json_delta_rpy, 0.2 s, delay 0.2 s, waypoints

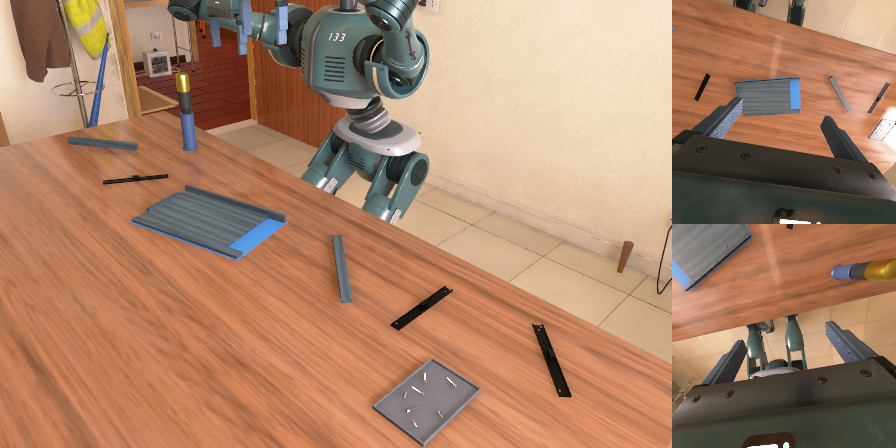R 329 -128 338, 0 0 -100, 0 -100 0, 110. L 418 145 420, 0 0 -100, 0 100 0, 110. Base. Camera 1133 1121 647, -60 -62 -50, -73 69 2

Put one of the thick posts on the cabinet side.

{"right": {"position": {"x": -0.9, "y": 0.7, "z": 0.1}, "rotation": {"roll": -0.1, "pitch": -0.1, "yaw": 0.0}}, "left": {"position": {"x": -0.9, "y": 1.0, "z": -0.3}, "rotation": {"roll": -0.1, "pitch": -0.1, "yaw": 0.0}}, "base": {"forward": 37.4, "left": -30.3, "turn_left": 0.1}}
